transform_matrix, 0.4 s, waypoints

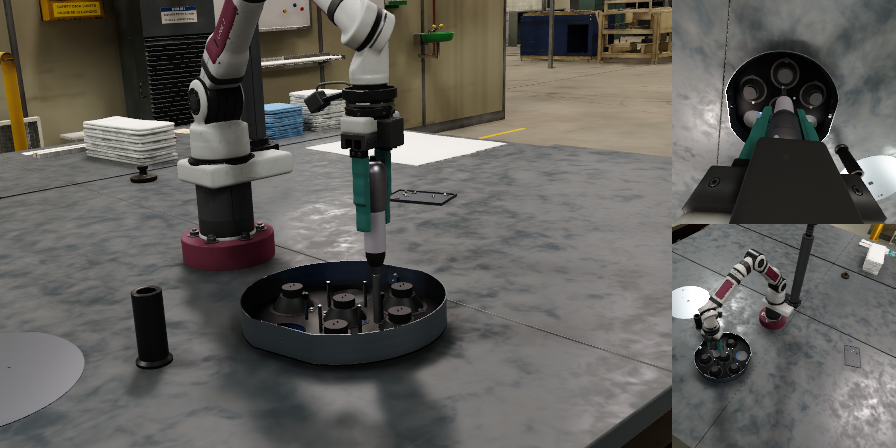R 453 -59 165, 0 0 -100, 21 -98 0, 35. Camera 1169 -741 435, -73 63 -27, 66 75 -5
matrix: 0.978 0.207 -0.002 0.453 0.207 -0.978 -0.003 -0.059 -0.002 0.002 -1.000 0.165; gripper: 0.035

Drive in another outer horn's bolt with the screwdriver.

matrix: 0.978 0.207 -0.002 0.453 0.207 -0.978 -0.003 -0.059 -0.003 0.002 -1.000 0.163; gripper: 0.000
